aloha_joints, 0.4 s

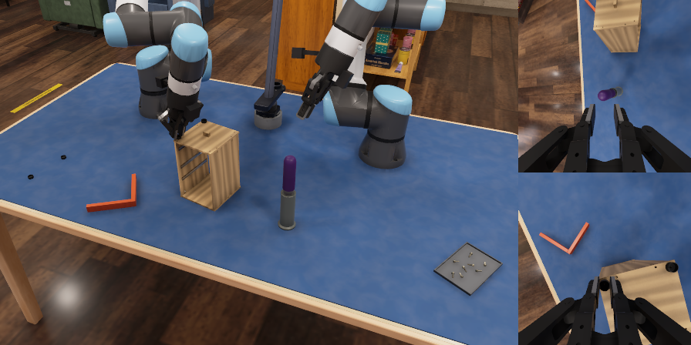R joints 30 18 85 87 101 146, 483 -71 227, -14 -30 -94, -91 41 0, 15. L joints -11 -29 122 108 67 75, 436 259 331, 31 -35 -89, -93 6 -35, 28. Camera 1363 506 845, -75 -30 -59, -37 93 0
[-0.190, -0.510, 2.122, 1.878, 1.165, 1.313, 0.32, 0.528, 0.306, 1.488, 1.513, 1.760, 2.554, 0.18]

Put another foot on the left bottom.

[-0.190, -0.510, 2.122, 1.878, 1.165, 1.313, 0.32, 0.528, 0.308, 1.494, 1.522, 1.760, 2.554, 0.00]
